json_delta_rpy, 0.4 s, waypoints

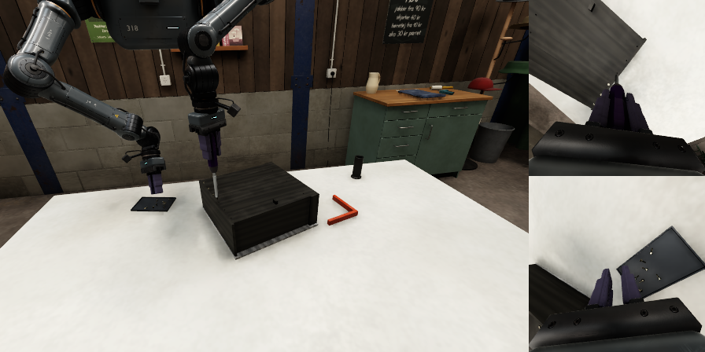R 278 -90 84, 46 1 -89, -69 -62 -37, 20. L 496 119 297, 0 0 -100, 63 -78 0, 27. Base. Camera 1208 74 581, -85 24 -46, 28 96 -2

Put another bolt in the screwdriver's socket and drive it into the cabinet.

{"right": {"position": {"x": -33.9, "y": -15.7, "z": -20.6}, "rotation": {"roll": -16.8, "pitch": 8.0, "yaw": 21.0}}, "left": {"position": {"x": 0.2, "y": -0.1, "z": 0.7}, "rotation": {"roll": 0.0, "pitch": -0.1, "yaw": 0.0}, "grip": 0.00}, "base": {"forward": -0.1, "left": -0.3, "turn_left": 0.0}}
